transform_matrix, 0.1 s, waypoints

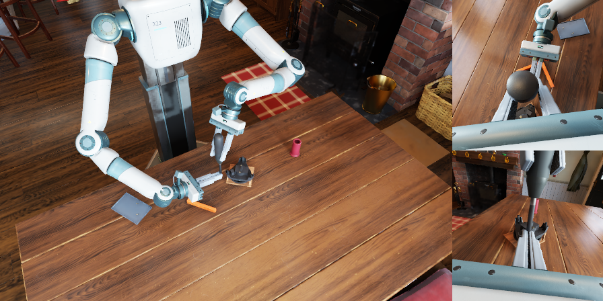R 558 -39 97, -9 97 -24, 100 9 -1, 2. L 561 -37 233, 22 -44 -87, -90 -43 -1, 37. Base. Camera 1318 -409 1220, -58 31 -75, 49 87 -2
right matrix: -0.011 0.996 -0.087 0.558 0.239 0.087 0.967 -0.039 0.971 -0.010 -0.239 0.097; gripper: 0.002
left matrix: 0.376 -0.901 0.218 0.561 -0.786 -0.434 -0.440 -0.037 0.491 -0.006 -0.871 0.233; gripper: 0.037
base: 0.000 0.000 0.000

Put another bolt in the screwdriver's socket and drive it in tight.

right matrix: -0.013 0.996 -0.084 0.558 0.240 0.085 0.967 -0.039 0.971 -0.007 -0.240 0.098; gripper: 0.000
left matrix: 0.552 -0.773 0.313 0.563 -0.672 -0.634 -0.382 -0.037 0.494 0.001 -0.870 0.233; gripper: 0.000
base: 0.000 0.000 0.001
